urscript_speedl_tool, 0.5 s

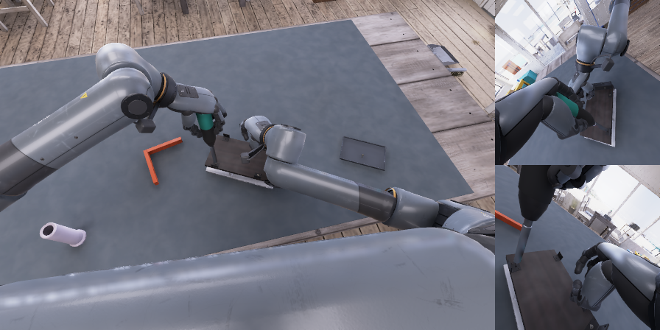R 7 592 382, -14 98 11, -32 -15 94, 3, tips 17 32 108, 25 60 109, 6 43 74, -13 40 67. L -99 460 332, 2 100 -1, -93 2 -37, 25, tips 18 -26 124, 25 -67 125, 6 -68 125, -14 -61 121. Base. Camera 690, 0 89 46, 100 0 0

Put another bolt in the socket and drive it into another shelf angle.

speedl(in_tool([0.009, 0.006, 0.076, -0.09, -0.14, -0.09]), a=5) # right
rq_move(247) # right
set_thumb([0.000, 0.000, 0.000]) # right
set_index([0.000, 0.000, 0.000]) # right
set_middle([0.000, 0.000, 0.000]) # right
set_ring([0.000, 0.000, 0.000]) # right
speedl(in_tool([0.000, 0.002, 0.003, 0.00, 0.00, 0.00]), a=5) # left
rq_move(229) # left
set_thumb([0.000, 0.000, 0.000]) # left
set_index([0.000, 0.000, 0.000]) # left
set_middle([0.000, 0.000, 0.000]) # left
set_ring([0.000, 0.000, 0.000]) # left
set_base([0.000, 0.000, 0.000])
